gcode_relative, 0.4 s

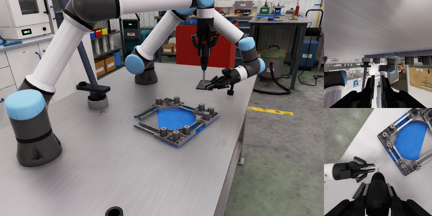R 492 225 1022, 0 1 -100, -78 -62 -1, 34. L 523 253 839, -73 -62 -27, 65 -76 1, 15. Camera 791 -895 1283, -39 81 -43, 91 41 -4

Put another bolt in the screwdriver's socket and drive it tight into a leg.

T1 G91 G1 X-28.7 Y-67.7 Z-4.6 A0.1 B-0.2 C9.8 S24.6
T2 G91 G1 X0.0 Y31.2 Z3.2 A-4.9 B-17.5 C-4.9 S13.7
